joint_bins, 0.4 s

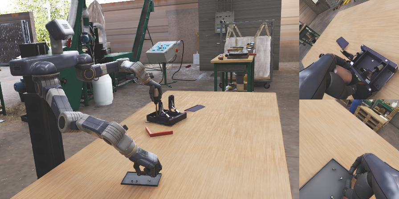R joints 39 69 -16 21 49 -72 -49, 641 -471 34, -5 19 -98, 97 23 0, 5, tips 17 32 106, 18 62 108, 6 43 74, -10 40 66, -21 39 60. L joints 52 93 -88 102 57 -97 99, 510 285 155, 0 -1 -100, -64 -77 1, 26, tips 15 -25 124, 24 -66 125, 6 -66 125, -11 -43 56, -22 -42 51. Torso joints 486. Base. Camera 914 -1442 580, -24 94 -23, 97 23 -6

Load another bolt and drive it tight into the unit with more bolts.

128 128 128 127 128 128 128 14 128 128 128 128 128 128 128 128 128 128 128 128 128 128 128 128 128 128 128 128 128 128 27 128 127 127 128 128 128 128 126 129 128 128 128 128 128 128 128 128 128 128
